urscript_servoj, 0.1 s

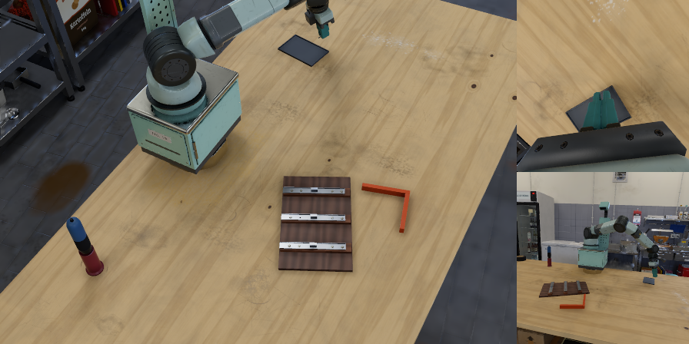R joints -50 71 46 81 -69 44 -117, 141 572 77, 5 22 -97, 84 -53 -7, 5. Camera 917 -1001 1465, -37 53 -77, 86 51 -6
servoj([-0.8799, 1.2461, 0.8055, 1.4080, -1.2128, 0.7622, -2.0411])
rq_move(243)

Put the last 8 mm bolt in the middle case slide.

servoj([-0.8577, 1.1809, 0.8454, 1.4299, -1.1604, 0.8120, -2.0731])
rq_move(247)
